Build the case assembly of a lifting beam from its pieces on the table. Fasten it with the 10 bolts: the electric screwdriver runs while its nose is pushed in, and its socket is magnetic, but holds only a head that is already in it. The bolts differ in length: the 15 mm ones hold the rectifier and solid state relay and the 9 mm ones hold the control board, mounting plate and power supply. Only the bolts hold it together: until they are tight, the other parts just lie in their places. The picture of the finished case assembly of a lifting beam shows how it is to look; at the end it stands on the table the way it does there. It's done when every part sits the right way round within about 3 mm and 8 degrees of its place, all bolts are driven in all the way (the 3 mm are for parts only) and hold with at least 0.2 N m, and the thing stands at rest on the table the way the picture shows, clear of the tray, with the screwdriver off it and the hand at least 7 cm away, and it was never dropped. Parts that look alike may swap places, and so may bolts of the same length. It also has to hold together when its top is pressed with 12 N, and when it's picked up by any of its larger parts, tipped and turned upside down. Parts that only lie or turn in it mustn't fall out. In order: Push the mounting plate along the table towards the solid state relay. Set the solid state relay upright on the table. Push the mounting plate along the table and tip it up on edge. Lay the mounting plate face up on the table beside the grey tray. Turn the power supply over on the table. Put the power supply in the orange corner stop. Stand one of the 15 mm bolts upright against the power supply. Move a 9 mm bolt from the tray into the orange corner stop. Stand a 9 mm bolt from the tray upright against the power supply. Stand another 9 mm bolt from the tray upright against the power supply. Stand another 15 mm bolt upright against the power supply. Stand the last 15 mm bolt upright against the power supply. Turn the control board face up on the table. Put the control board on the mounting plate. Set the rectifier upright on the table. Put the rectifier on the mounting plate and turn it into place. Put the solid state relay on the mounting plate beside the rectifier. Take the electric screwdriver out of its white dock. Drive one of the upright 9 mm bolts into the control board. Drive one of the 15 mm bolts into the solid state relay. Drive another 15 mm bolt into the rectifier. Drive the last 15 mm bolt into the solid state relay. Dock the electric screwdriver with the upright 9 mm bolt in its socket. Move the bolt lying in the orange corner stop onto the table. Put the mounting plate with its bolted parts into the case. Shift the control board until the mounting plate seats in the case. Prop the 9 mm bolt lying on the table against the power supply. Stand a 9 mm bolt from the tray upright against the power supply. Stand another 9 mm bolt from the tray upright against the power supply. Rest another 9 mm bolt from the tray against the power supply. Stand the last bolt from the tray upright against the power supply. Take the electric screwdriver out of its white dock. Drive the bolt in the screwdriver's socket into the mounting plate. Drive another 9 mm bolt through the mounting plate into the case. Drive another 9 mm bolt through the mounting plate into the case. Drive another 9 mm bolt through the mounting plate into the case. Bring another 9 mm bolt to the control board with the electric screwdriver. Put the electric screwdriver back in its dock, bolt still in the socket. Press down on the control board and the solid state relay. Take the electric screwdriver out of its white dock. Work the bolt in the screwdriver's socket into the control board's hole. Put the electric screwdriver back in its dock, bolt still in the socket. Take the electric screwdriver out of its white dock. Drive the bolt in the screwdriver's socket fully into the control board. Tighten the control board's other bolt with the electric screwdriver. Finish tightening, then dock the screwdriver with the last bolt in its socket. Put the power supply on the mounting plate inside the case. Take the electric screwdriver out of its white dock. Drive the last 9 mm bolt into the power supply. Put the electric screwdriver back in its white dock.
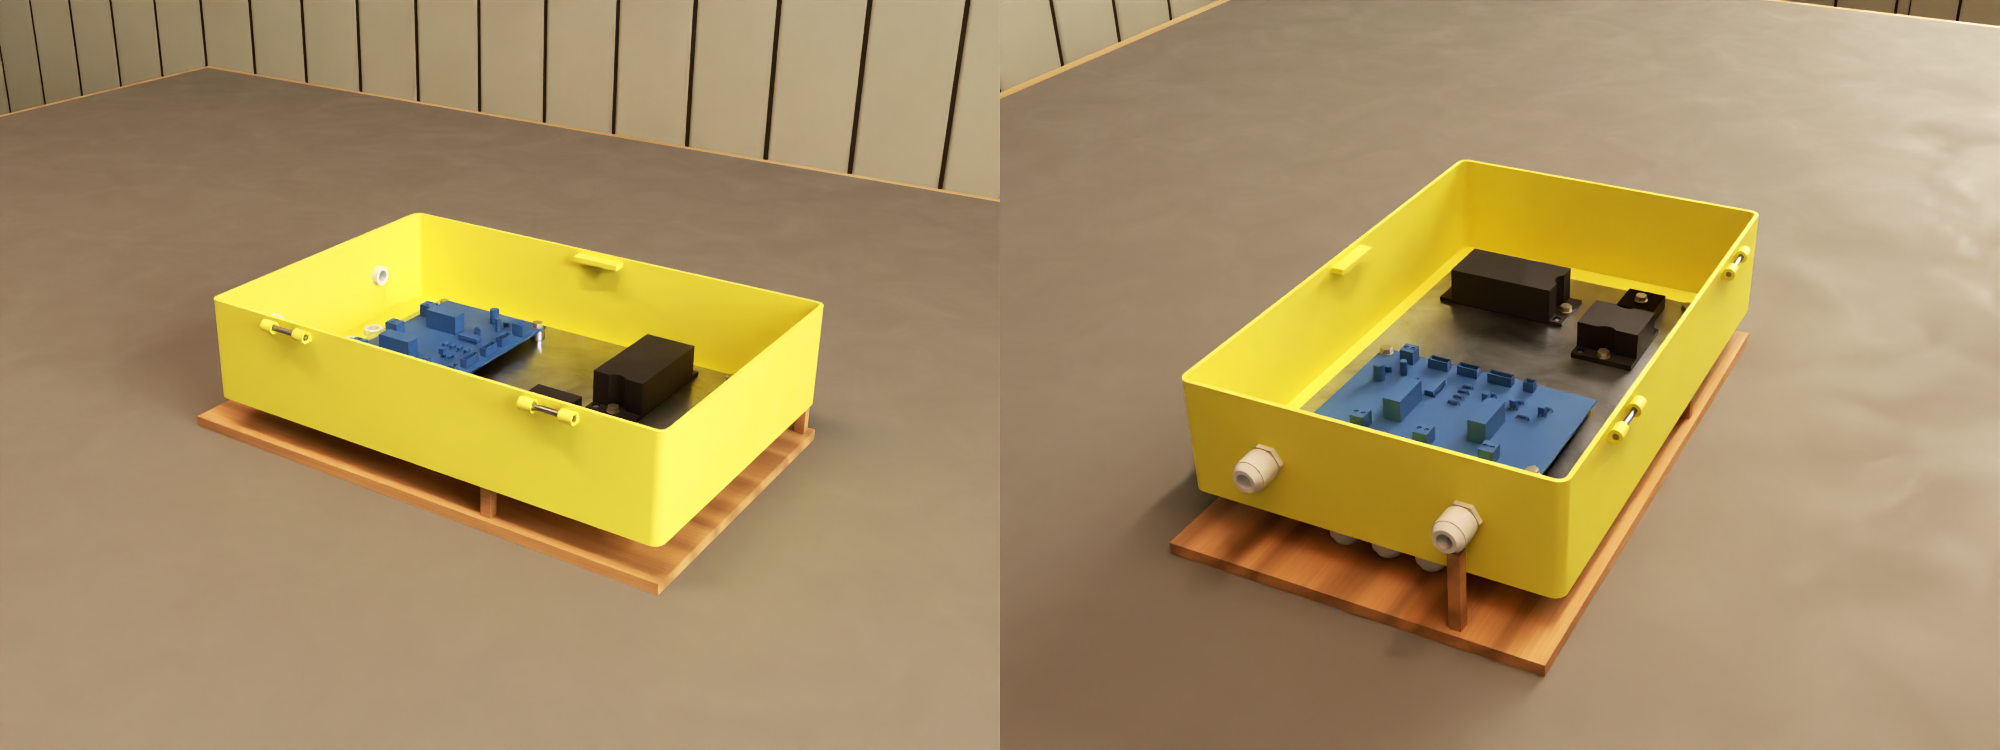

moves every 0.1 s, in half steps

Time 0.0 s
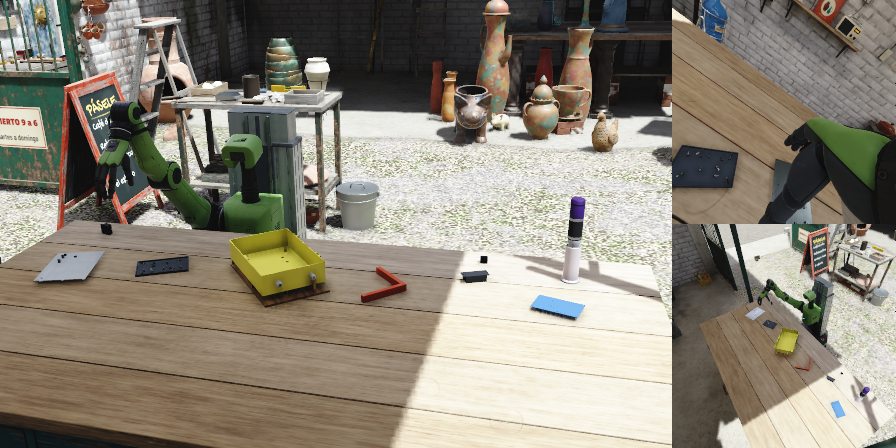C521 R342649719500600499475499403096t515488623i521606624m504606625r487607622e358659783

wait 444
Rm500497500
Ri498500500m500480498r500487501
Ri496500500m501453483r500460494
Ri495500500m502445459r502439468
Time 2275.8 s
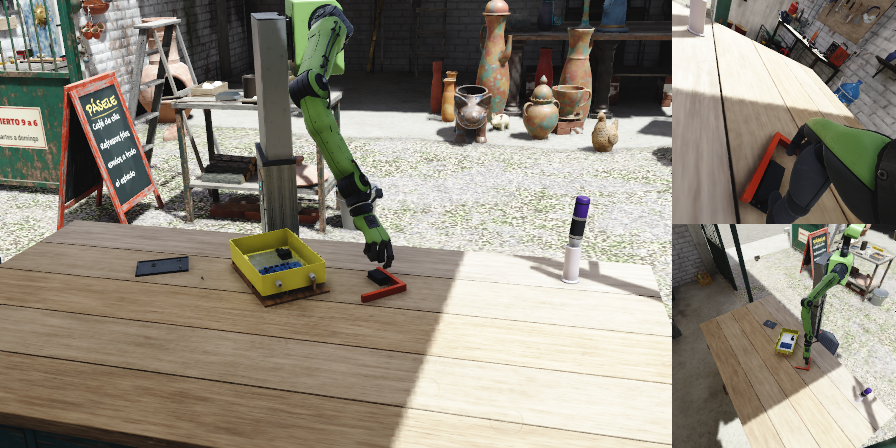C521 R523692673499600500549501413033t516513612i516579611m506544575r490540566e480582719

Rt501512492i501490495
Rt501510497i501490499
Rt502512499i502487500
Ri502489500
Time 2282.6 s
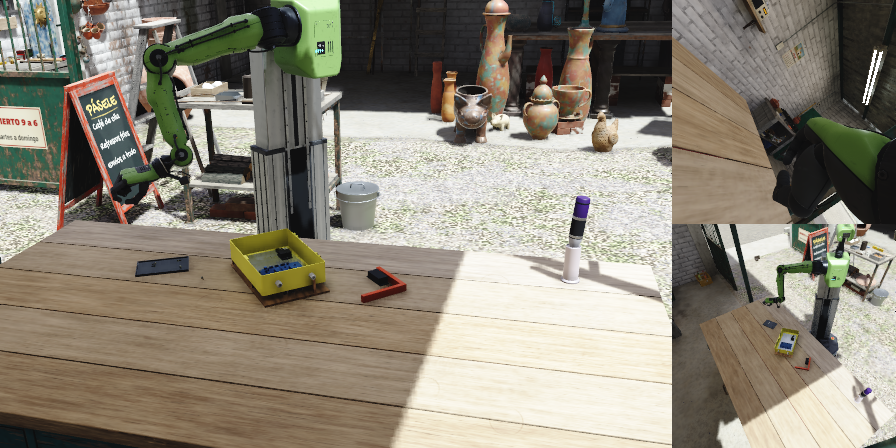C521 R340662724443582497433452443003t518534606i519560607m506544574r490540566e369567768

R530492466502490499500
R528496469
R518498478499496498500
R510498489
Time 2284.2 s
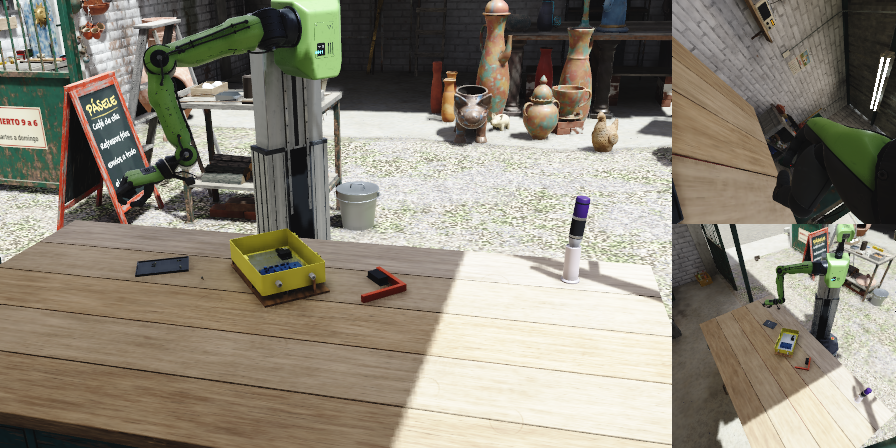C521 R345662718444583495436453439003t518534606i519560607m506544574r490540566e370568765

hold
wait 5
R504502498
R509504491494502496500
R517508481489506490500
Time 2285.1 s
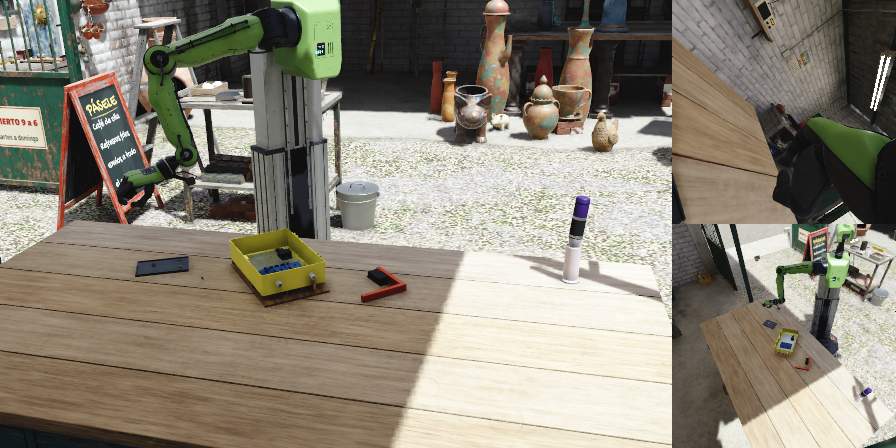C521 R346662717445583494435453440003t518534606i519560607m506544574r490540566e370568765

R532516469483508484500
R546524463483508479500
R562528458485506474500
R573530457487504473500
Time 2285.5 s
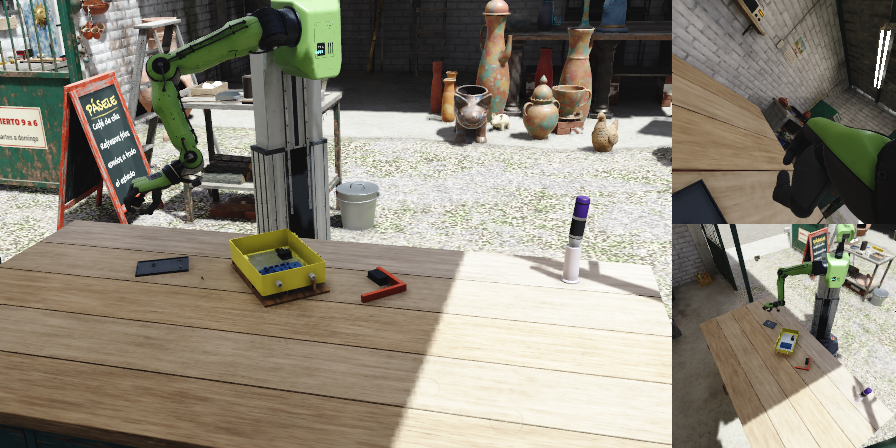C521 R355667710457590488425457449003t518534606i519560607m506544574r490540566e371576768

R579530456489504472500
R581530457492502473500
R582532459494500474500
R583534461495500476500
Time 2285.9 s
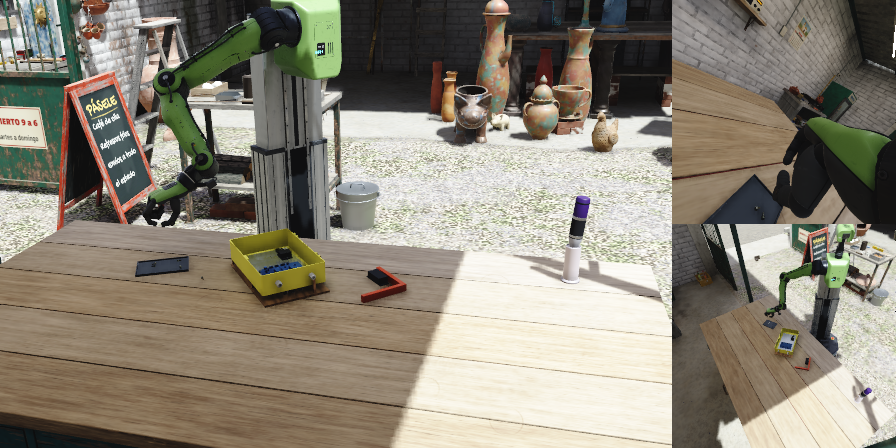C521 R373674701475595483418470452003t518534606i519560607m506544574r490540566e376588770

R582536463498500477500
R580538464498500477500
R578542463500498478500
R574546465500498478500
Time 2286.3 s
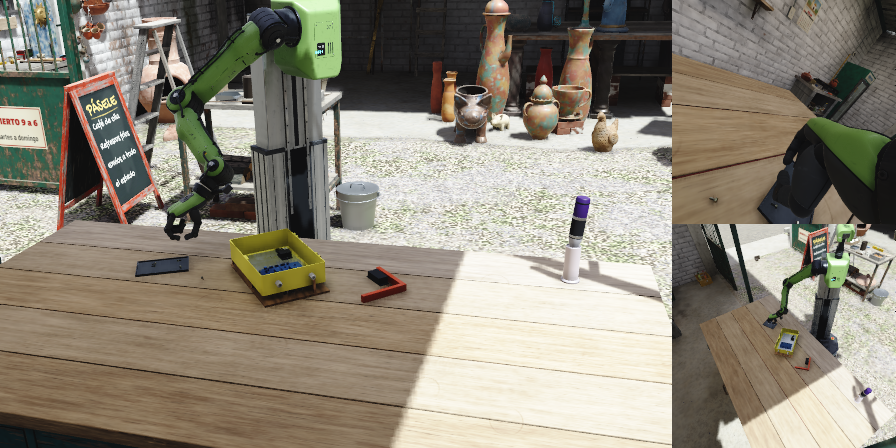C521 R390682693491598483414483453003t518534606i519560607m506544574r490540566e385602770

R563548470502498481500
R551548476501498484500
R536546483502498486500
R524542489502498490500
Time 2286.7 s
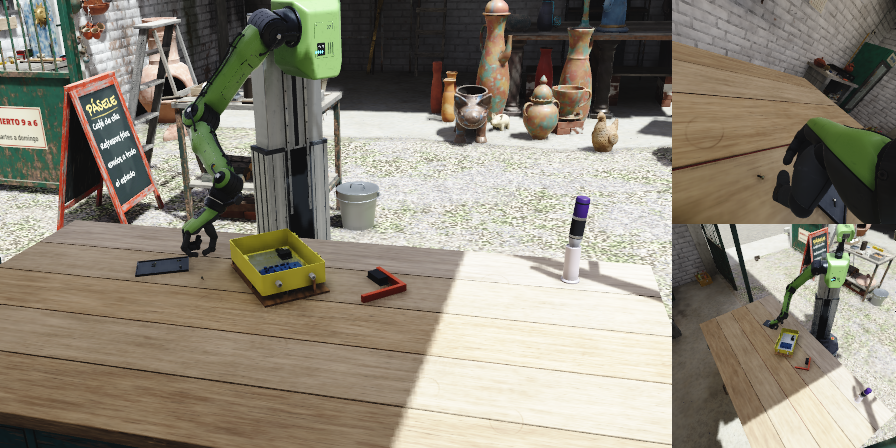C521 R402692688503599484413495451003t518534606i519560607m506544574r490540566e396612769

R513534494501498493500
R508528498502500495500
R504522498
R502516499501500497500
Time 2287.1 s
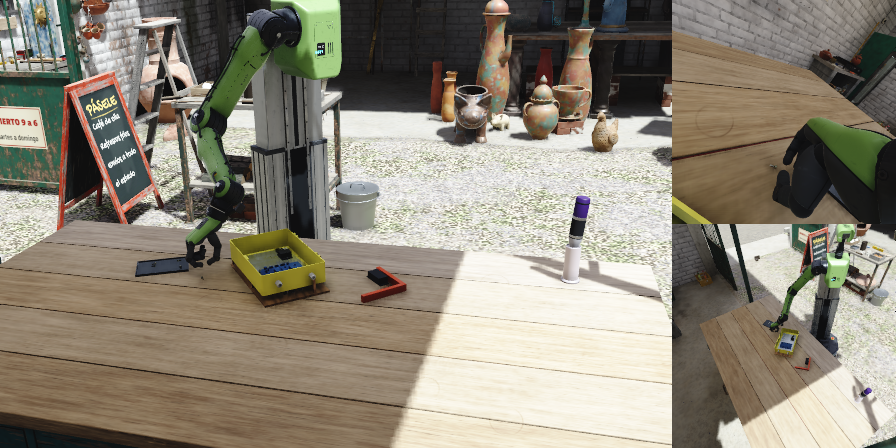C521 R404698687507599486413499451003t518534606i519560607m506544574r490540566e401615768

R500508500
hold
hold
hold
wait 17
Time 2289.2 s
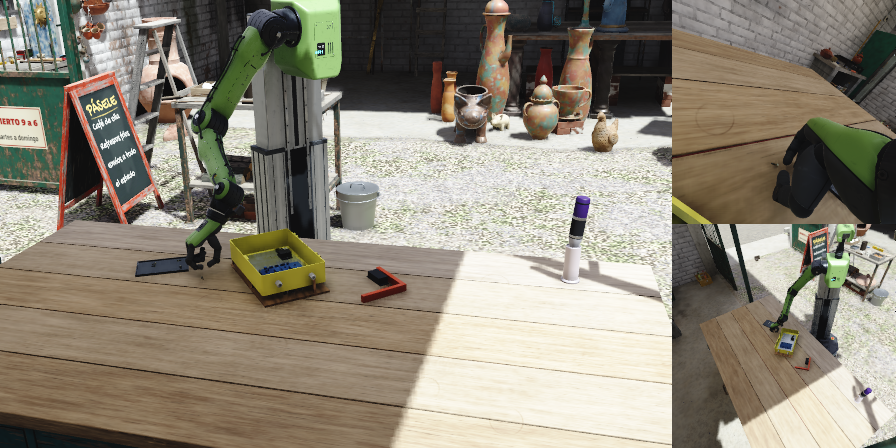C521 R404699687508599486413500451003t518534606i519560607m506544574r490540566e401615768

R498500496
R498506490500502500500
R497522488502502499500
R497532488503502496500
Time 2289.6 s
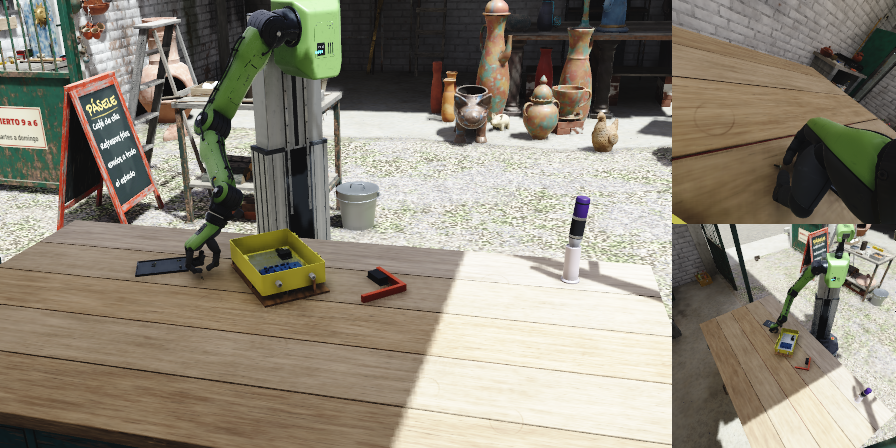C521 R403702685508599487413501451003t518534606i519560607m506544574r490540566e403616766

R497526488501502497500
R495512489502504499500
R493506490
R496506491500502500500
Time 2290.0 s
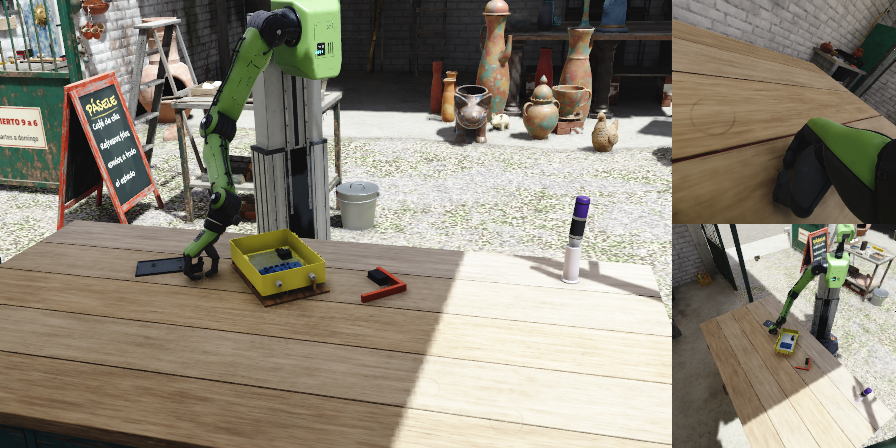C521 R402705683509599488412502453003t518534606i519560607m506544574r490540566e408618763

R497508495
R499508498
R498508501500500500500
R500510500i499501501
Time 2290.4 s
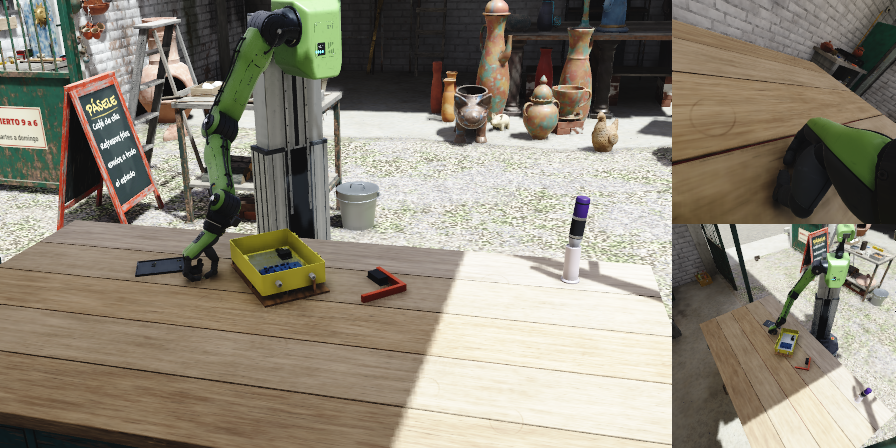C521 R402706682510599487412503453002t518534606i519560607m506544574r490540566e409618762

R500510500502500499500
Rt499499501i499501502
R499510503
hold
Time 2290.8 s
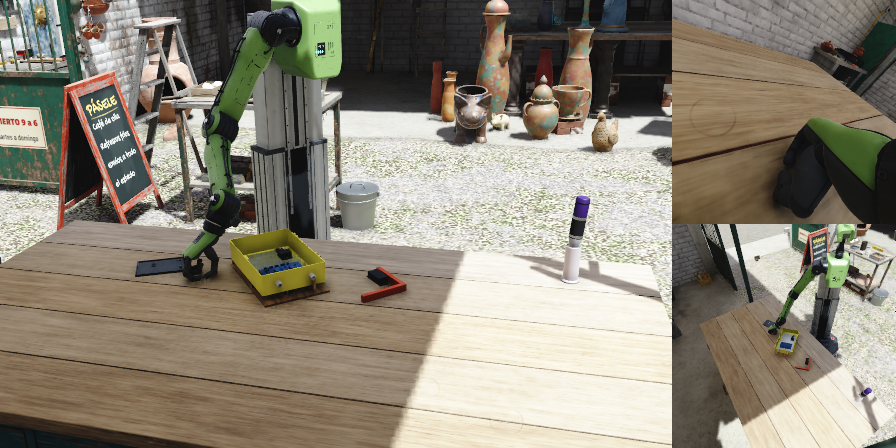C521 R402706682510599488412503453002t517534606i518559606m506544574r490540566e409618762

Rt500499502i499502503
Rt500500501i500501502
Rt500503499i500499500m500500499r500500499
Rt501505498i501497499m500500497r500500497
Rt501506498i501496499
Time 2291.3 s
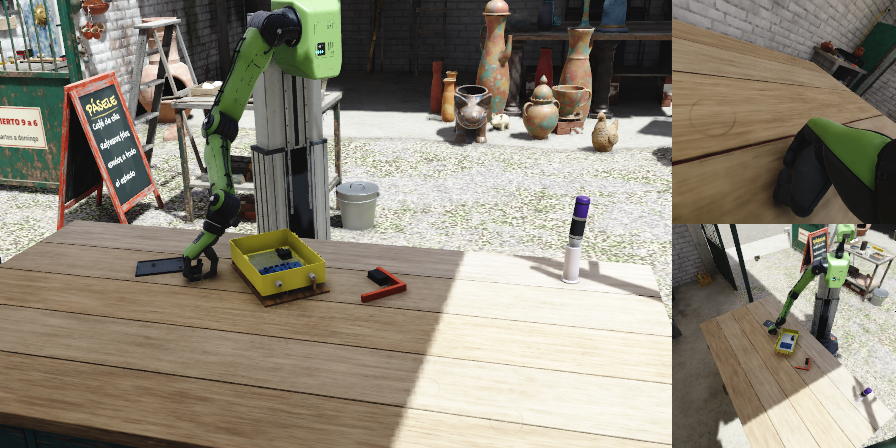C521 R402706682510599488412503453000t518536605i519558606m506544573r490540565e409618762

Rm500500497r500500497
Rm500500497r500500497
Ri500497500m500500497
Rm500500497r500500497
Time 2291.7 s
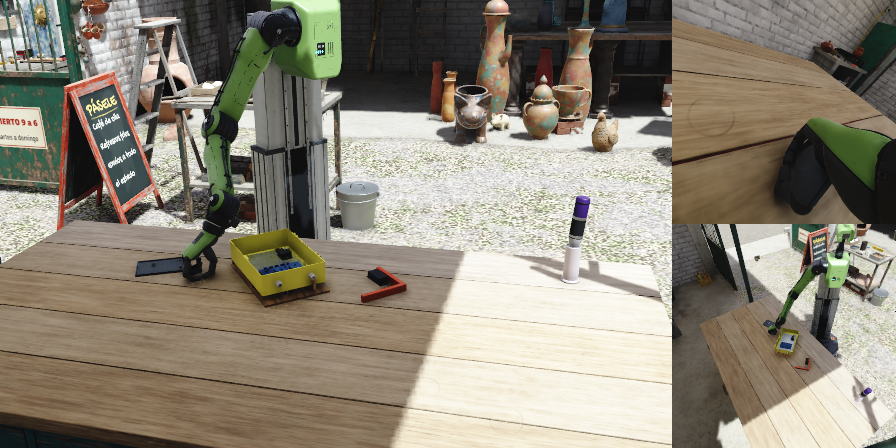C521 R402706682509599488412503453000t518539604i519557605m506544569r490540561e409618762

Rt500502499m500500497
Ri500496500m500500497r500501497
Rm500500497r500501497
Rm500500497
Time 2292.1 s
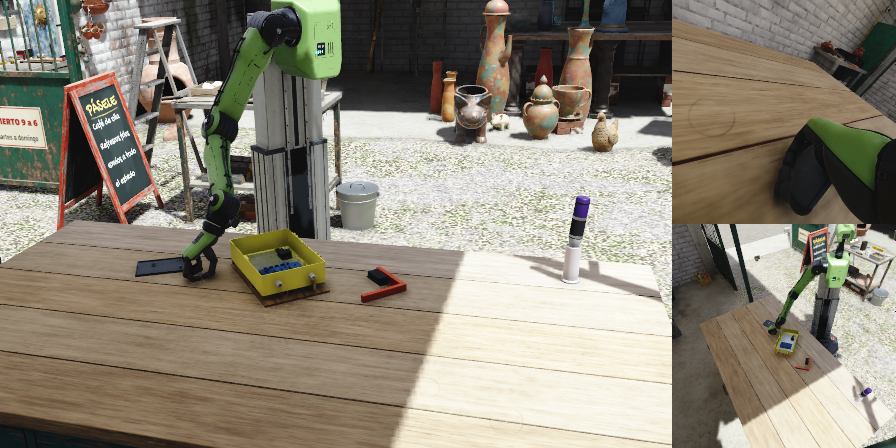C521 R402706682510599488412503453000t518539604i519557605m506544565r490541558e409618761

Rm500501498r500501498
hold
Rm500501499r500502499
R504506505
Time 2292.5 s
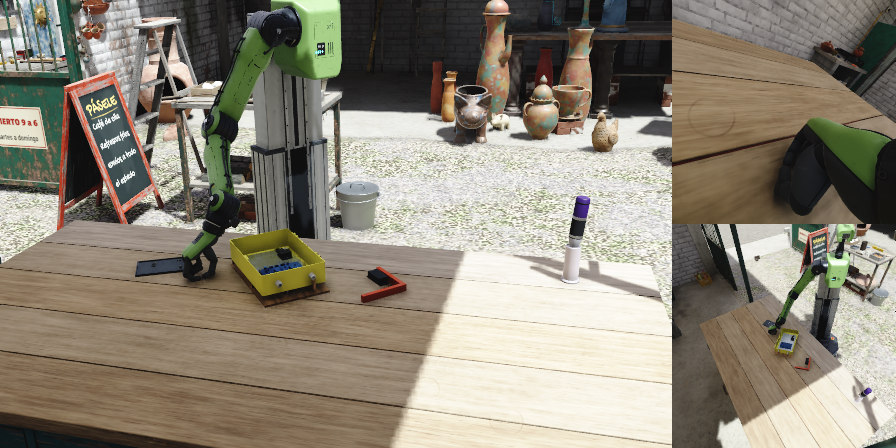C521 R402706682510599488412503453000t518539604i519557606m506545563r490543556e409618761

hold
Rt500503499
Ri501496499
hold
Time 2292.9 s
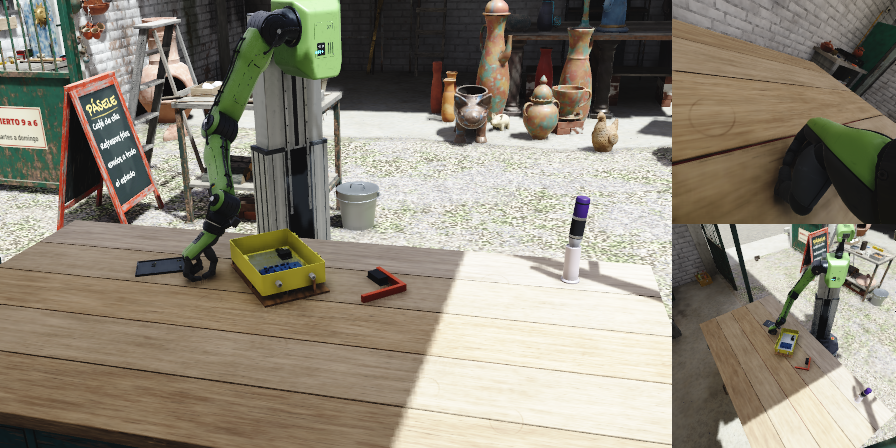C521 R402706682510599488412503453000t518539604i519556606m506545563r490544555e409618762

R502504504
R504504503500500500500
R501504502
hold
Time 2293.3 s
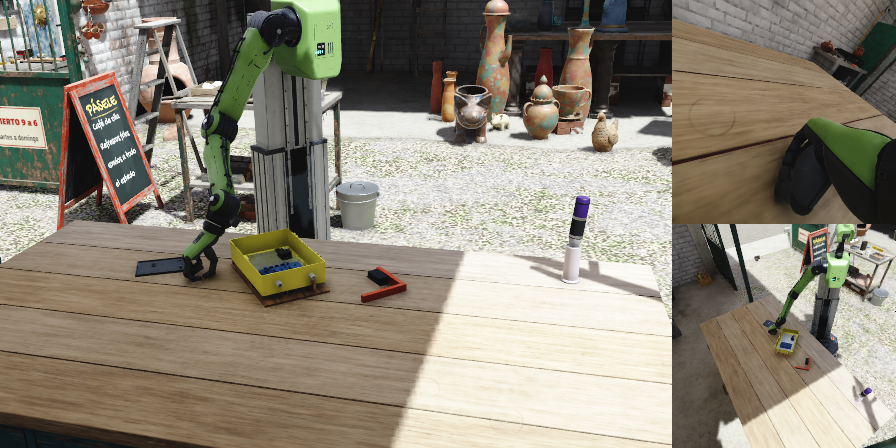C521 R402706682510599488412503453000t518539604i519556606m506545563r490544555e409618762

hold
R503502501
hold
Ri500496498
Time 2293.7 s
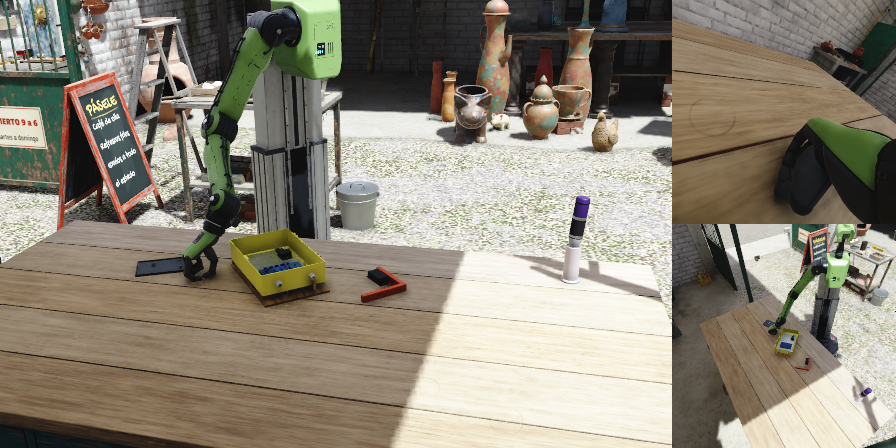C521 R402706682510599488412503453000t518539605i519556606m506545563r490544555e409618762

hold
hold
R501500502
hold
Rt500503499
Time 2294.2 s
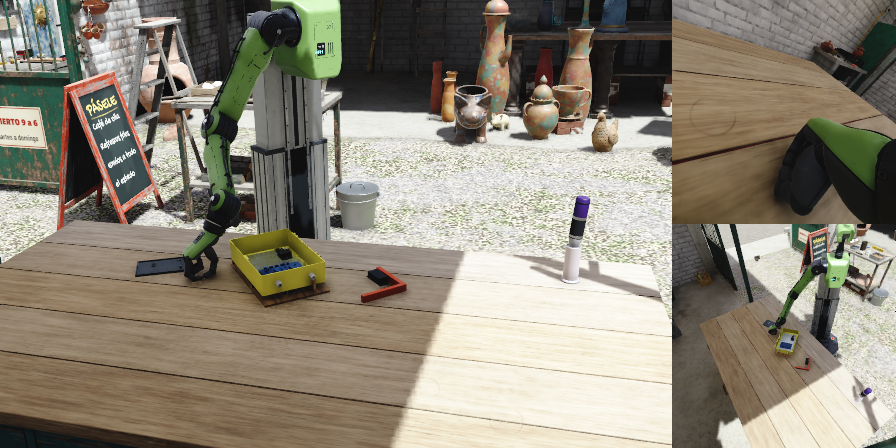C521 R402706682510599488412503453000t518539605i519556606m506545563r490544555e409618762

hold
R500498500i501495498
hold
Rt500504499
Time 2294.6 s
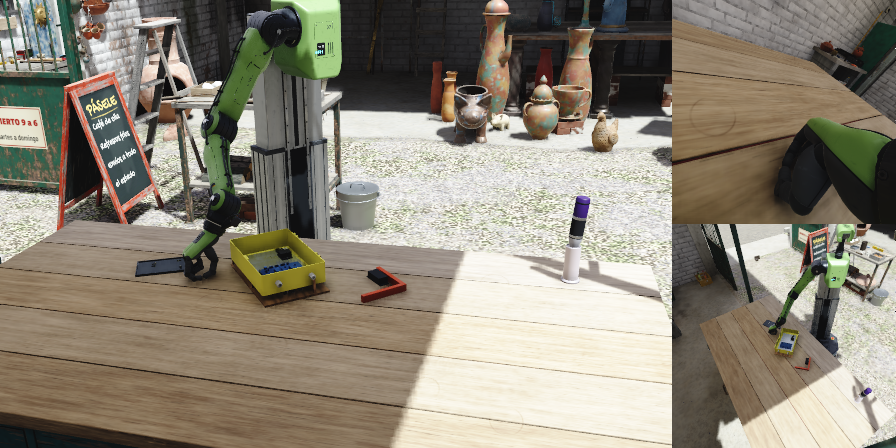C521 R402706682509599488412503453000t518539605i519555607m506545563r490544555e409618762

hold
R501498502
Ri501495497
R500498500
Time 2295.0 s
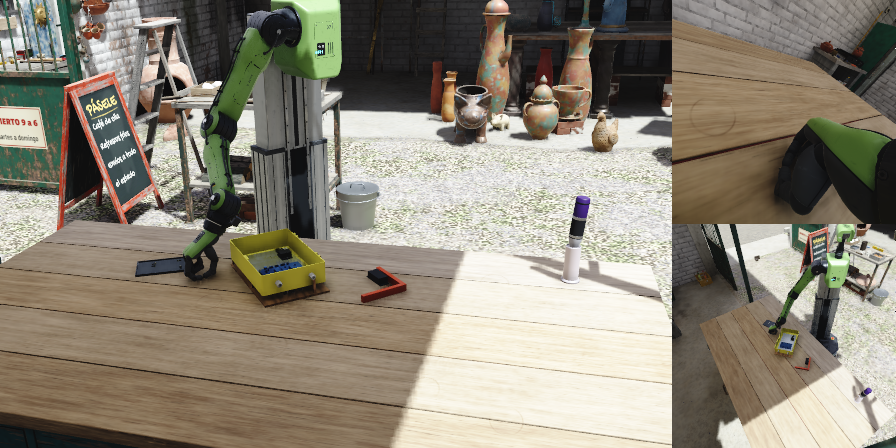C521 R402706682509599488412503453000t518539605i519555607m506545563r490544555e409618762

R500496500
R500496500
R500494500
R500492500498502501500
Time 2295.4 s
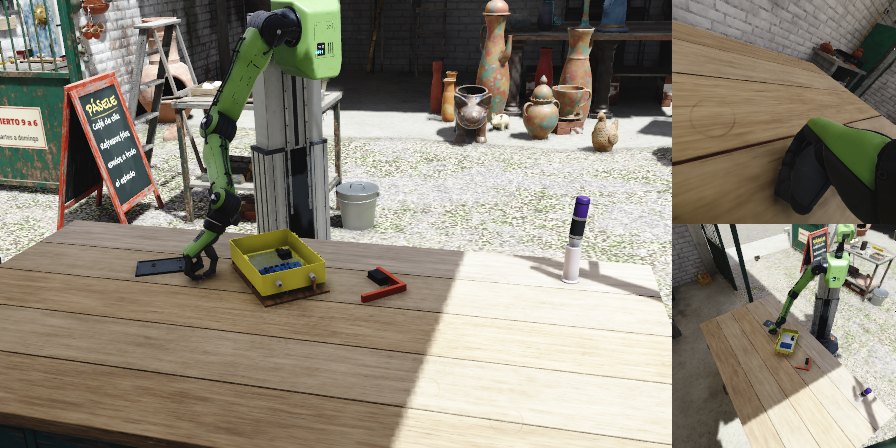C521 R402705682509599487412502453000t518539605i519555607m506545563r490544555e408617763

hold
R500498500
hold
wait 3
R500496500t500503499i501496497
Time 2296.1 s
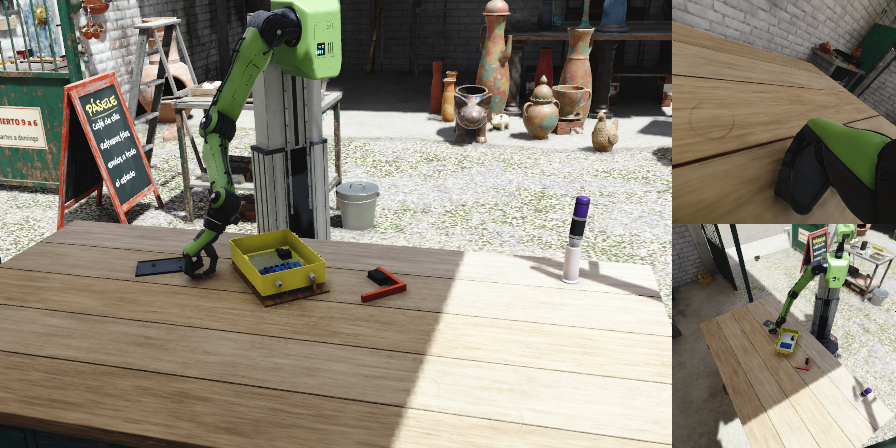C521 R402704682509599487411502454000t518539605i519555607m506545563r490544555e408617763

R500492500t500502500i501496498
R500494500501500502500r500499501
Ri500497498m500500501
Rt500502499
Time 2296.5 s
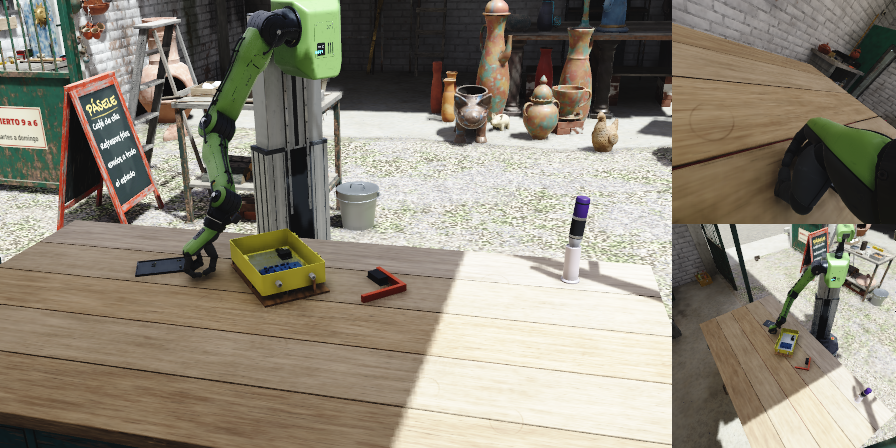C521 R402703682508599487411501454000t518539606i519555607m506545563r490543556e407617763

Rm500500502r500500501
hold
Rr500500501
Rm500499501r500499501
hold
R500504500
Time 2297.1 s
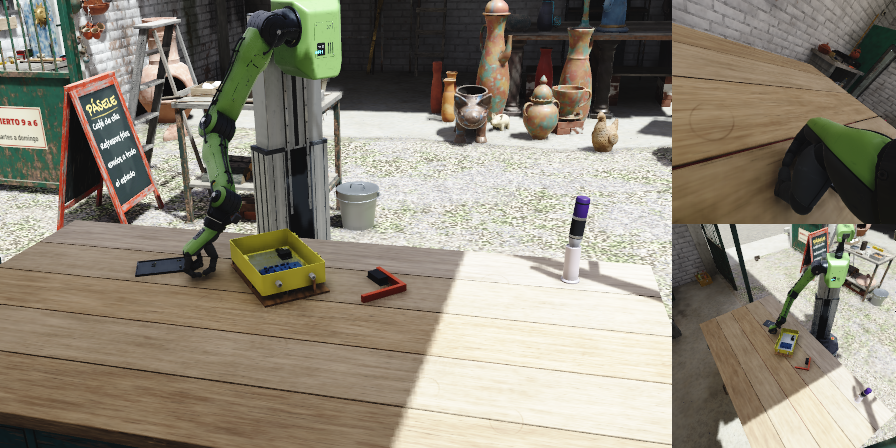C521 R402703682508599487411501454000t518539606i519556607m506544565r490542558e407617763

R500510500t500501500m500500501r500500501
R500512500499500498500
R500508500
R501504502500500500500
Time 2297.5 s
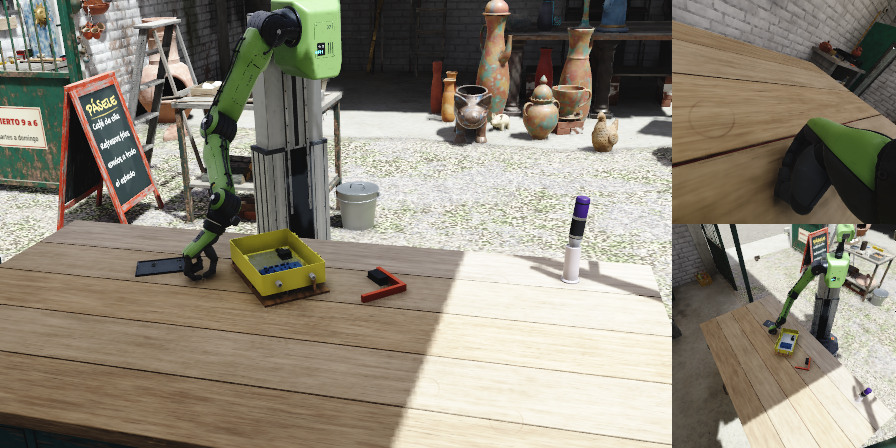C521 R402705682509599487411502454000t518539606i519555607m506544566r490542559e408618762

R501502502
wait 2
R500500500
Ri501498499
Rt500501500i500499500
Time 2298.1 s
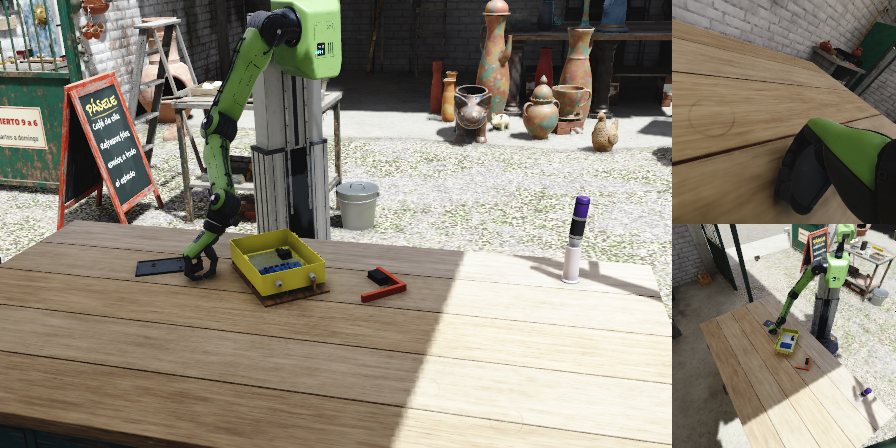C521 R402706682509599488411503454000t518539606i519555607m506544566r490542559e409618762

hold
hold
hold
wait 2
Ri500499499
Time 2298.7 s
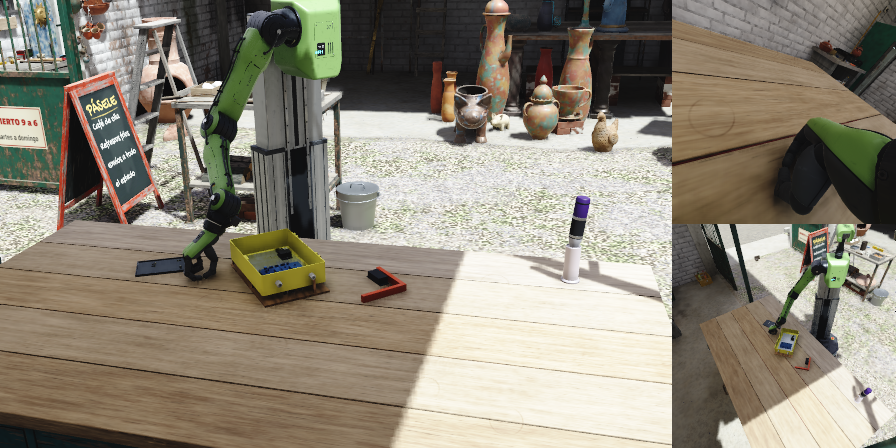C521 R402706682509599488411503454000t518539606i519556607m506544566r490542559e409618762

Rt500498500i500501499
hold
Ri500501499
Ri500501500m500500501r500500501
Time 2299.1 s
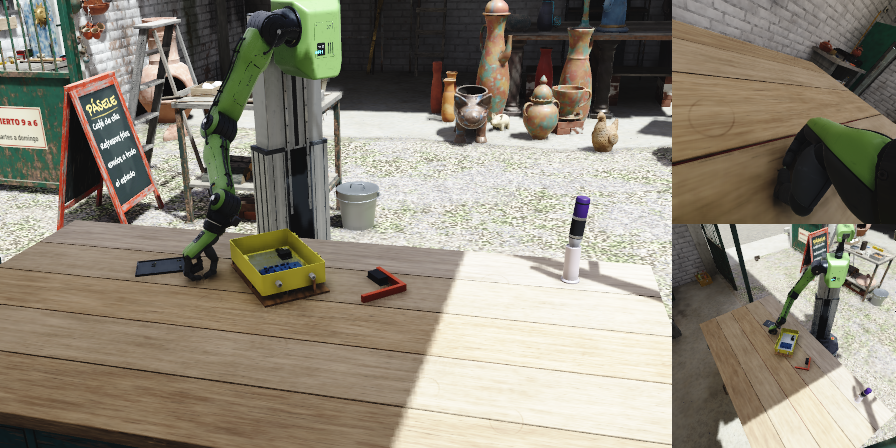C521 R402706682509599488411503454000t518537606i519557606m506544566r490542559e409618762

Ri500501501m500499503r500499504
Rt500499500m500499505r500499505
Rm500500505r500499505
Rm500500505
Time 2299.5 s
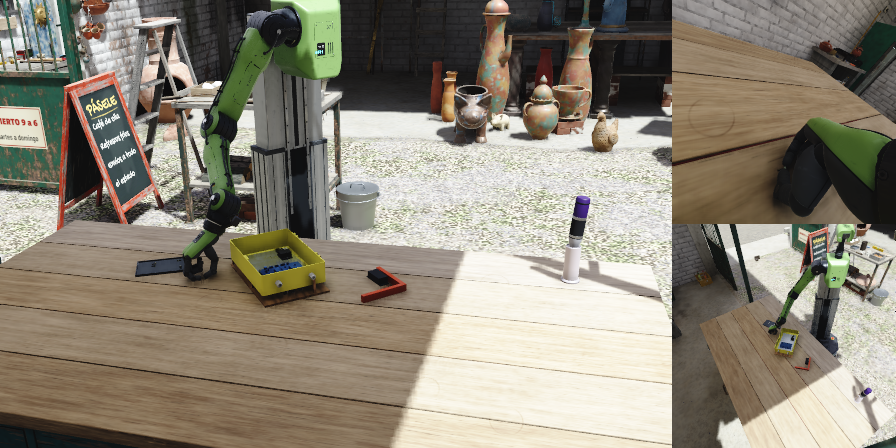C521 R402706682509599488411503454000t518536606i519558607m506543571r490541564e409618762

Rt500499500i500501500m500500502r500499502
R500498504t500498500i500502500m500500502
R500494509r500500501
R499492512i499501500
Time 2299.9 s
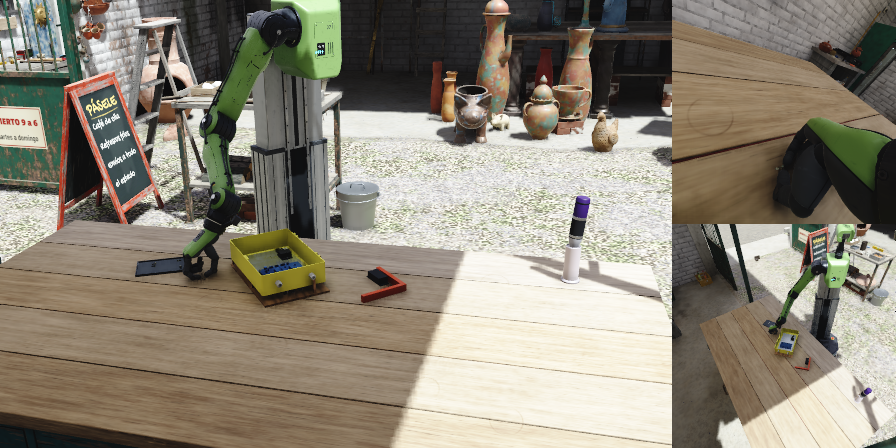C521 R402705683509599487411502454002t518534606i519560607m506543574r490540566e408618763

R500490513498500501500
R500492513
R500492513
R501494511501500502500
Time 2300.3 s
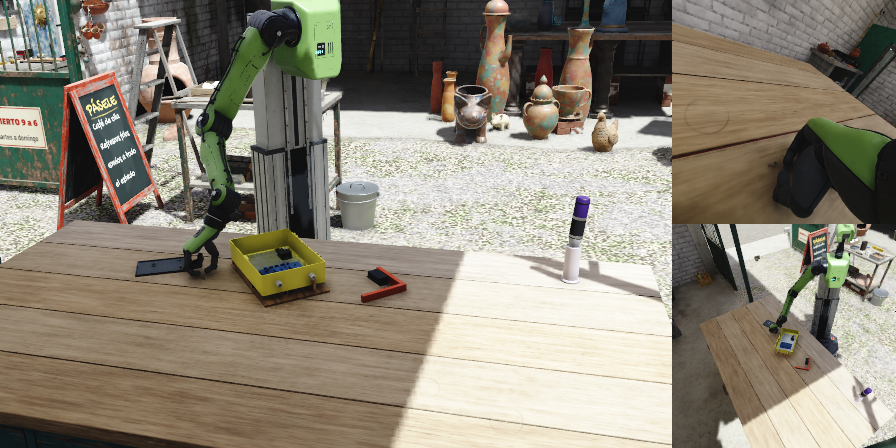C521 R402703686508599487411501454002t518534606i518560607m506543574r490540566e404617766

hold
R501500502
hold
hold
hold
R500500500
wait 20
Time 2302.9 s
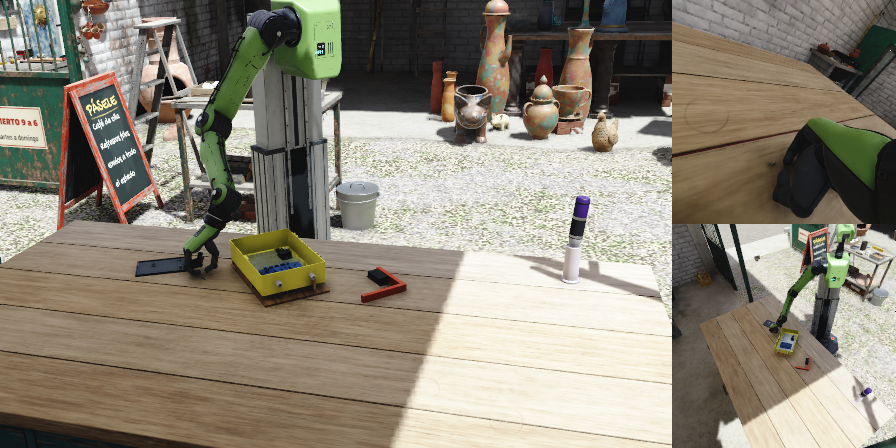C521 R402703686508599487411501454002t518534606i518560607m506543574r490540566e404617766

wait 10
R500492500498500501500
R496484502
R486474504495500504500
R475470507494498507500
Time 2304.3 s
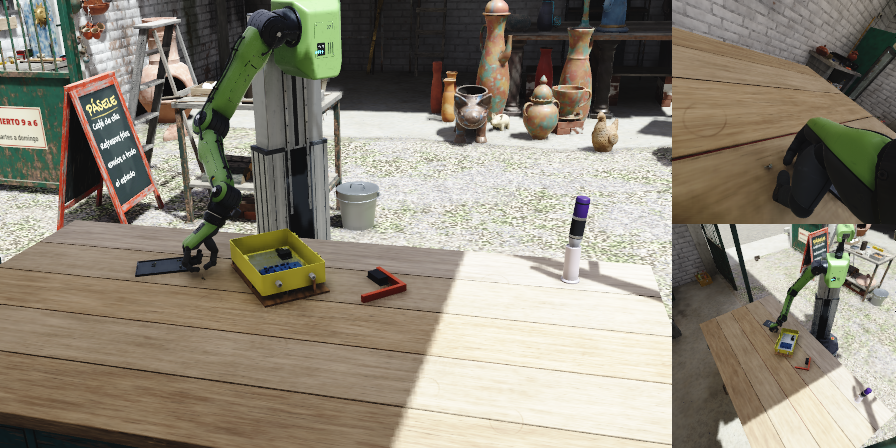C521 R401700687507599485411499454002t518534606i518560607m506543574r490540566e401615767

R455470517494492507500
R436476528492488506500
R420482538494486505500
R411488542495482503500
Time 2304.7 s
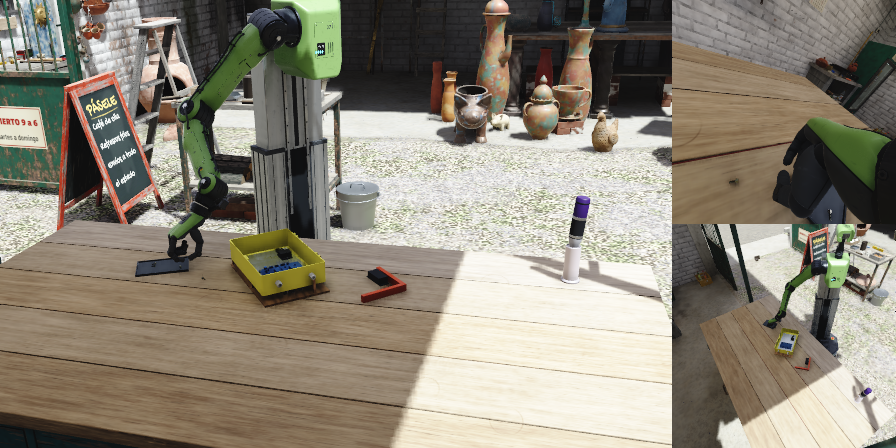C521 R388695692503598481415493448002t518534606i518560607m506543574r490540566e389607772

R411496546498478501500
R415500549504476498500
R426504550505478497500
R439504549507478497500
